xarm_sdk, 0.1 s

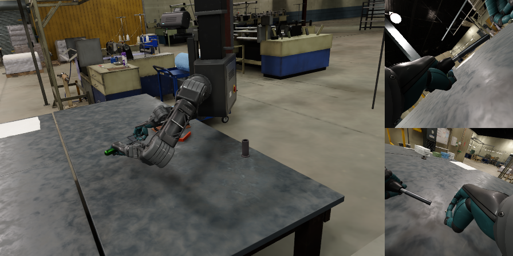R 472 41 102, 21 31 -93, 97 -20 15, 0, tips 18 39 106, 19 51 108, 6 44 65, -10 42 58. L 540 218 87, 70 -6 -71, -68 26 -69, 0, tips 35 -64 103, 20 -38 67, 5 -37 67, -10 -34 61. Base. Camera -350 1439 772, 30 -88 -36, -95 -29 -8
right.set_servo_cartesian([472.4, 40.8, 102.2, 170.7, -19.7, 81.6])
right.set_gripper_position(0)
right.move_thumb(17.6, 38.7, 106.0)
right.move_index(19.1, 51.2, 107.9)
right.move_middle(6.5, 44.4, 65.3)
right.move_ring(-9.8, 42.2, 58.4)
left.set_servo_cartesian([540.4, 218.2, 87.2, -136.1, 8.0, -103.4])
left.set_gripper_position(0)
left.move_thumb(35.2, -64.1, 102.8)
left.move_index(20.0, -37.8, 67.4)
left.move_middle(5.3, -36.9, 67.0)
left.move_ring(-9.7, -34.2, 61.1)
base.move(0.0, 0.0, 0.0)

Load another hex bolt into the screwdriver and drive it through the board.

right.set_servo_cartesian([472.5, 41.3, 102.6, 165.8, -19.6, 82.8])
right.move_thumb(17.8, 41.6, 104.7)
right.move_index(19.6, 47.6, 105.6)
right.move_middle(6.4, 44.6, 65.9)
right.move_ring(-9.8, 42.2, 58.3)
left.set_servo_cartesian([534.0, 197.4, 83.4, -136.5, 7.7, -103.5])
left.move_thumb(34.3, -64.5, 102.8)
left.move_index(20.6, -46.8, 56.9)
left.move_middle(6.3, -45.9, 59.0)
left.move_ring(-10.3, -42.1, 54.9)
base.move(-0.1, 0.0, 0.0)
